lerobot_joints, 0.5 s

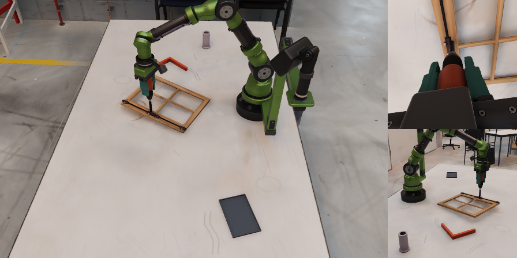R joints -11 27 -3 90 -19 75 12, 448 71 150, 0 0 -100, -42 -91 0, 37. Camera 219 1229 1043, 3 -72 -69, -100 -4 -1
{"j1.pos": -11.4, "j2.pos": 26.6, "j3.pos": -3.3, "j4.pos": 89.9, "j5.pos": -19.2, "j6.pos": 74.9, "j7.pos": 11.6, "grip.pos": 40}

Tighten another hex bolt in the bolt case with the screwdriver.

{"j1.pos": -11.4, "j2.pos": 26.4, "j3.pos": -3.3, "j4.pos": 89.8, "j5.pos": -19.3, "j6.pos": 75.2, "j7.pos": 11.5, "grip.pos": 0}
